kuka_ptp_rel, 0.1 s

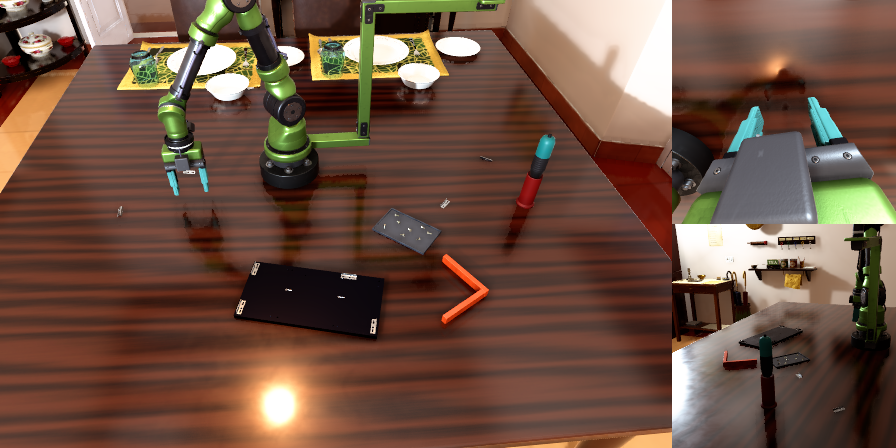R joints 61 11 -10 136 5 37 -98, 116 -259 53, 10 0 -99, 10 -99 1, 66. Camera 1111 41 865, -71 6 -70, 9 100 0

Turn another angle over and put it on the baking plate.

PTP_REL {A1 -3.46, A2 0.69, A3 -8.70, A4 -0.21, A5 3.04, A6 1.07, A7 -5.65}
